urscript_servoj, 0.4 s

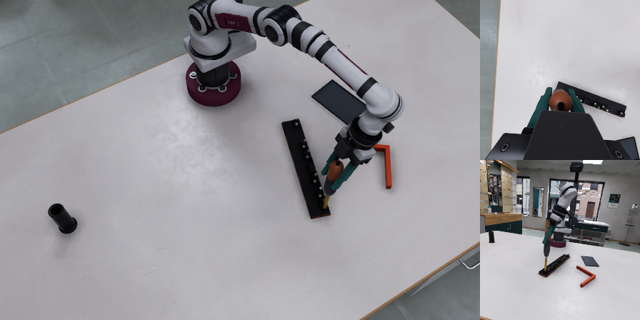R joints -13 55 43 -53 106 74, 530 34 198, -2 -34 -94, -100 6 -1, 32. Camera 888 -409 1184, -44 25 -86, 50 86 -1
servoj([-0.2200, 0.9648, 0.7466, -0.9333, 1.8439, 1.2957])
rq_move(152)

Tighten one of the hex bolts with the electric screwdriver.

servoj([-0.2189, 0.9589, 0.7655, -0.9242, 1.8251, 1.3067])
rq_move(254)
